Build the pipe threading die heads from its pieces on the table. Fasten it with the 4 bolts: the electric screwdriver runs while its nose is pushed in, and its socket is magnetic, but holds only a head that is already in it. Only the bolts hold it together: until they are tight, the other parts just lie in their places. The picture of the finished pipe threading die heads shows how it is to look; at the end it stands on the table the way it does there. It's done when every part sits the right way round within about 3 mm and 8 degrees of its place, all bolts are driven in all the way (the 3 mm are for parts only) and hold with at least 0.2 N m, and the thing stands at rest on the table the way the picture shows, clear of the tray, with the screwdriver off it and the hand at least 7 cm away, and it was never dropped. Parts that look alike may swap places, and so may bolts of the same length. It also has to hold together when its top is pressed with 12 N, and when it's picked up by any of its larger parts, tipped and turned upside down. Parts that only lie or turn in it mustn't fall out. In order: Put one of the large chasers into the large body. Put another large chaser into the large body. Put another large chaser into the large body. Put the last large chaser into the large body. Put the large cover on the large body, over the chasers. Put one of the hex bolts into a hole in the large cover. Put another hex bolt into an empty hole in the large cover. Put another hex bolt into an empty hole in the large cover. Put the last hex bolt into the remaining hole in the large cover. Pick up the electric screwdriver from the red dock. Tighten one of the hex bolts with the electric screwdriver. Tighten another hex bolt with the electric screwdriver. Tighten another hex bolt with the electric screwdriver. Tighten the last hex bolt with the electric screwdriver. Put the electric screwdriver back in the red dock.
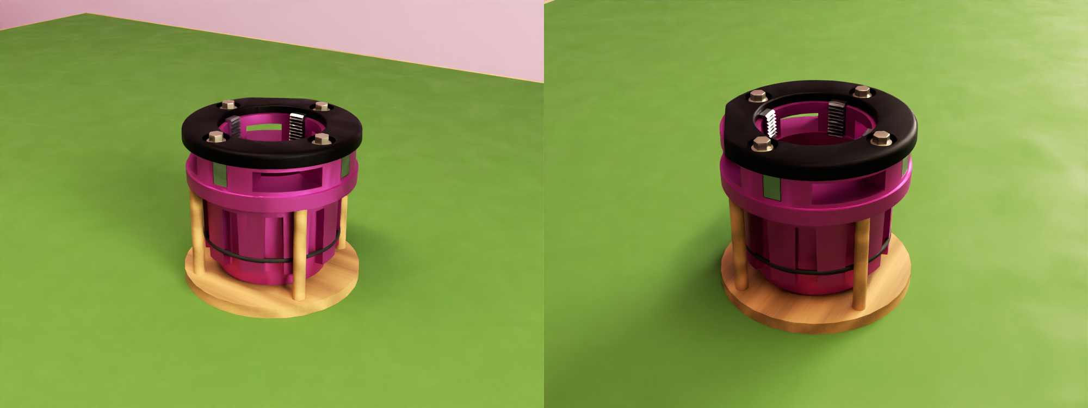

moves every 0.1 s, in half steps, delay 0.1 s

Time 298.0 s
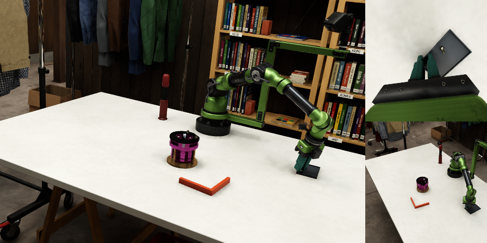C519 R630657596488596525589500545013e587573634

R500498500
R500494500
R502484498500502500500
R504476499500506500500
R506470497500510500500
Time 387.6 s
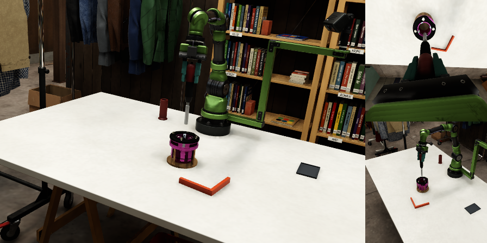C519 R513581590497598480598500482035e541532673

R491528477
R497518490
R500508496
hold
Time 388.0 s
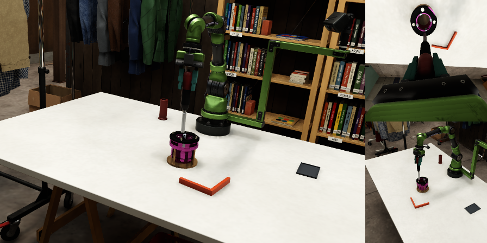C519 R512586585496598479598500482035e540533670

hold
hold
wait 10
R499502496
R497508492
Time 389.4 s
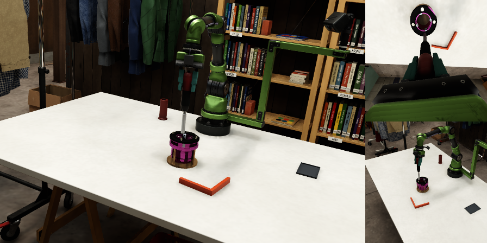C519 R512587585496598479598500482035e540533670

R497512492
R499512496
R500512500
R500512500
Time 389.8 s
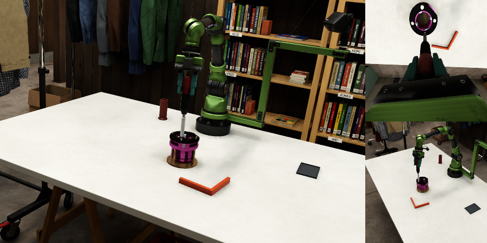C519 R511590584497598480598500482035e539534669

R500512500
R502512500
R502516502
R500516502
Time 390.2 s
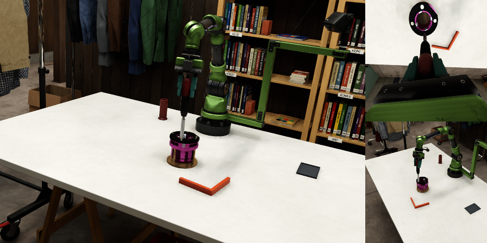C519 R512591584496598479598500482035e539533669

R500516500
hold
R500510498
R500512498
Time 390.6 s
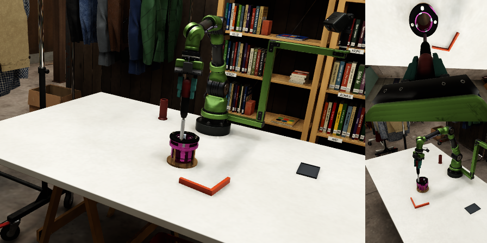C519 R512593584496598480598500482035e539534669

R500514498
R500514498
R500514500
hold
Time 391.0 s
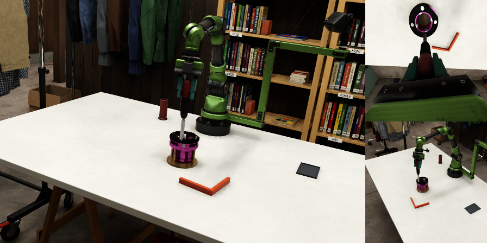C519 R512593584496598480598500482035e539534669

R500516498
hold
hold
R500516498
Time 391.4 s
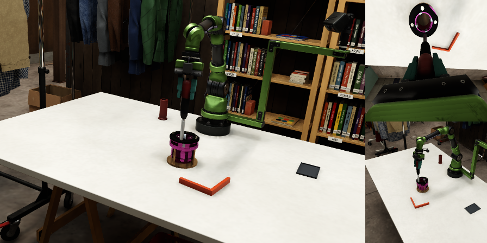C519 R512593584496598480598500482035e539534669

hold
R500516500
hold
R498516498
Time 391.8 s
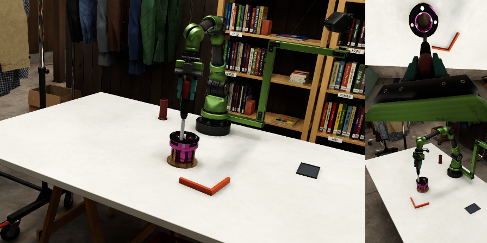C519 R512594584496598480598500482035e539533669

hold
R500516498
hold
R500516500
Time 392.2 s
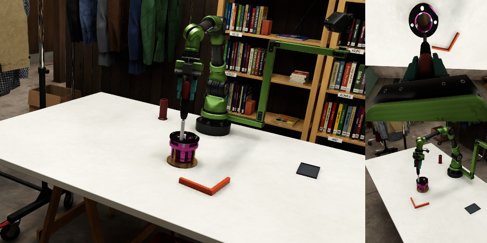C519 R512594584496598480598500482035e539534669

hold
R498518498
hold
hold
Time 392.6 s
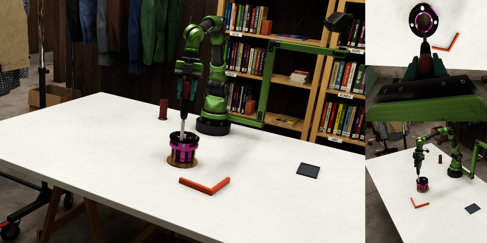C519 R512594584497598480599500483035e539534669

R500518500
hold
hold
hold
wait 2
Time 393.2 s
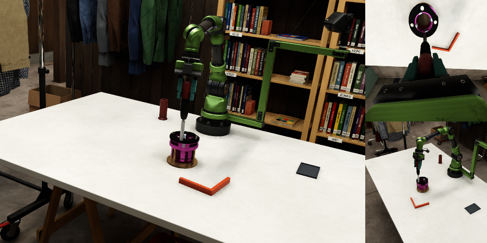C519 R512594584496598480598500482035e539534669

hold
hold
hold
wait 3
R498516498
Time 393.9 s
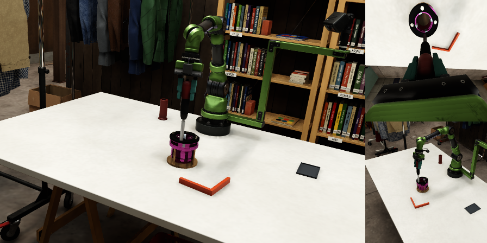C519 R512594584496598480598500482035e539534669

R498510498
R498502498
R500490498
R502476498
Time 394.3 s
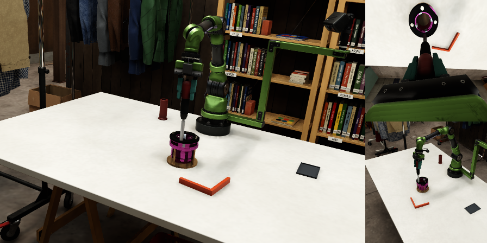C519 R511593584497598480598500482035e539534669

R508458503
R519444510
R537448523502500500500
R552464533
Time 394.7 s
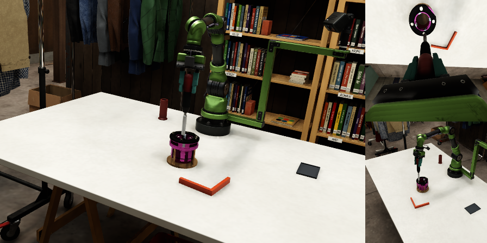C519 R513586585496598479598500482035e540533670

R552498535
R543522527502498498500
R528526516
R513518508502500500500
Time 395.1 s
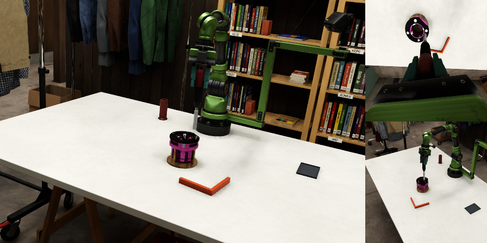C519 R525585592497598481599500483035e545530678

R504508502
hold
R500498500
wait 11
R500502498
